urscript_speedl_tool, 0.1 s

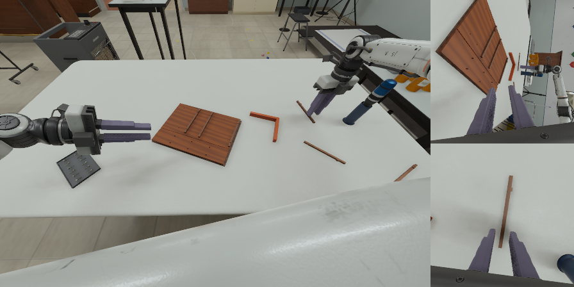R 444 449 486, 0 100 0, 98 0 18, 28. L -213 343 284, 87 39 31, 30 -91 30, 26. Base. Head -12 55. Camera 485, 0 82 57, 100 0 0

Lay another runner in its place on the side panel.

speedl(in_tool([0.002, 0.004, 0.018, 0.00, 0.00, 0.00]), a=5) # right
rq_move(204) # right
speedl(in_tool([0.000, 0.000, 0.000, 0.00, 0.00, 0.00]), a=5) # left
rq_move(203) # left
set_base([0.000, 0.000, 0.00])
set_head([0.00, 0.00])
